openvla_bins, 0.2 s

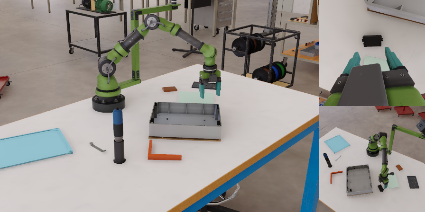R 255 -59 2002, 5 93 38, -95 16 -25, 76. Camera 803, 0 -92 -39

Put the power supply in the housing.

128 133 131 130 142 143 206
